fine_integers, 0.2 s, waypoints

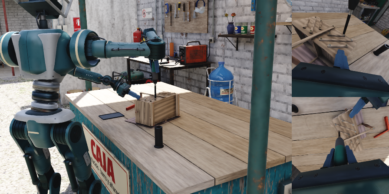R 433 -420 331, 14 -9 -99, 58 81 1, 32. L 421 -312 169, 12 -88 -47, -99 -13 -1, 0. Base. Camera -1197 -972 599, 91 34 -24, 34 -94 -3
43298,-41999,33080,9098,28392,-659,3200,42127,-31192,16852,16789,-14727,10155,0,0,0,0

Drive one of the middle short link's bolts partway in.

43183,-41942,33077,9088,28385,-778,0,42131,-31200,16756,16810,-14749,10135,0,18,11,0
